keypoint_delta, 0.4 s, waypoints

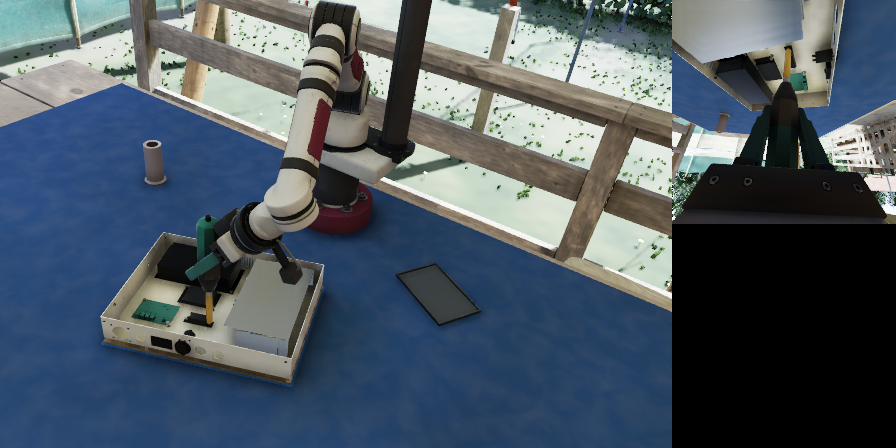R -149 627 732, -55 76 34, -53 0 -85, 34. Camera 768, 6 58 81, 100 -9 0

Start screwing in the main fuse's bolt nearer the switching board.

R500498500483501471518501528
